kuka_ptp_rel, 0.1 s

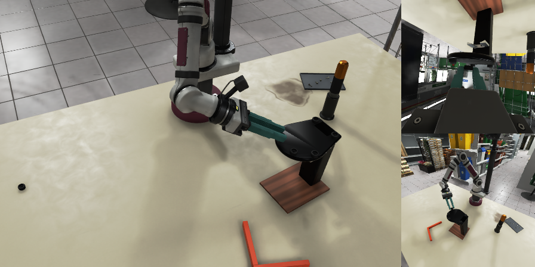R joints 29 29 116 47 85 13, 408 24 225, 39 82 -42, -90 43 0, 18. Camera 937 -445 871, -65 32 -69, 42 91 2

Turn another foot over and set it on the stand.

PTP_REL {A1 0.10, A2 0.36, A3 0.00, A4 -0.12, A5 0.06, A6 -0.31}
GRIP(13.5)
